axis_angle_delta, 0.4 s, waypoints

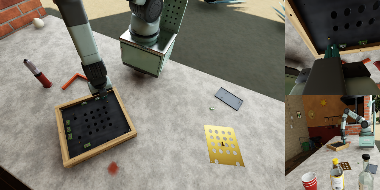R 353 -76 70, -8 -10 -99, 79 -61 0, 6. Camera 604 231 644, -51 -19 -84, -44 89 6

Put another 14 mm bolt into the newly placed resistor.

position: -0.1 -0.2 -0.1; rotation: -0.97 0.25 0.03 0.2; gripper: 0.0
